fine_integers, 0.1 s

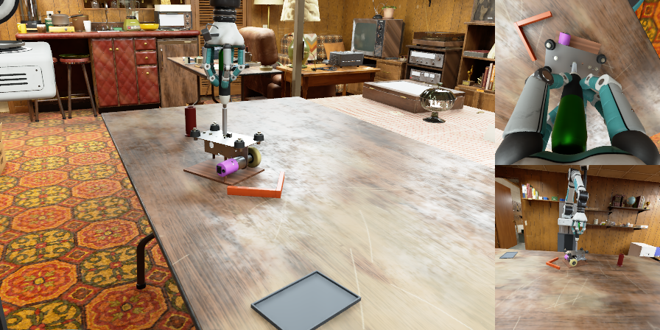R 572 116 251, -6 -3 -100, 18 98 -4, 20, tips 0 -28 147, 17 -5 146, 11 7 143, 0 13 143, -12 10 139. Base. Camera 171 -961 437, 38 86 -35, 92 -40 0
57236,11602,25068,-2853,-30737,473,1988,0,-2823,14744,1701,-459,14608,1061,748,14320,26,1260,14297,-1163,985,13915,0,0,0

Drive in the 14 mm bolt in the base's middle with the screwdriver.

57173,11546,24623,-2851,-30759,448,465,-100,-428,13542,302,-859,14009,-138,48,13520,404,-563,13141,827,766,12623,2,3,0
